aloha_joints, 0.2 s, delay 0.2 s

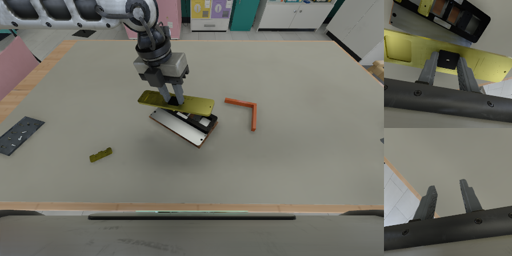R joints 32 105 -57 83 -51 78 98, 272 -542 111, 0 41 -91, 82 -53 -24, 40. L joints 103 32 -100 109 -78 74 54, 398 52 166, -1 -17 -98, -35 -92 16, 33. Torso joints 352. Base. Head 0 57. Camera 110 0 451, 55 0 -84, 0 -100 0
[1.790, 0.551, -1.739, 1.896, -1.360, 1.296, 0.949, 0.30, 0.562, 1.834, -1.000, 1.457, -0.883, 1.363, 1.710, 0.37, 0.352, 0.000, 0.000, 0.000, 0.000, 0.994]

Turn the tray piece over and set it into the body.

[1.775, 0.440, -1.796, 1.833, -1.423, 1.389, 0.757, 0.20, 0.459, 1.809, -0.968, 1.229, -1.001, 1.307, 1.956, 0.37, 0.352, 0.000, 0.000, 0.000, 0.000, 0.994]
